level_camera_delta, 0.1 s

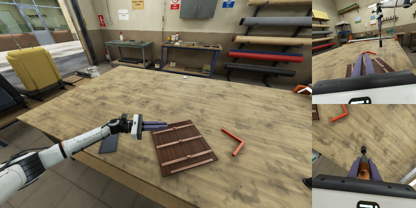R 704 306 143, 0 100 0, 99 0 15, 30. L 46 427 354, 100 3 5, 5 0 -100, 9. Base. Camera 1343, 0 62 78, 100 0 0

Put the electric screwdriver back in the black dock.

R499507501500500500470 L500500500500500500501 B500500500
